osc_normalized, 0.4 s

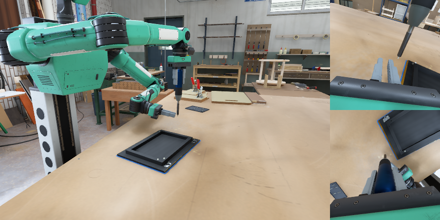R 551 194 260, 0 0 -100, -42 -91 0, 35. L 512 218 82, 95 25 -20, 27 -96 6, 12. Base. Camera 913 -687 391, -43 86 -28, 90 44 0

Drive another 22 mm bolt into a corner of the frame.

[0.148, -0.473, -0.034, 0.000, 0.000, 0.000, 1.00, 0.049, 0.568, -0.041, -0.416, 0.397, 0.129, 0.78, 0.000, 0.000, 0.000]
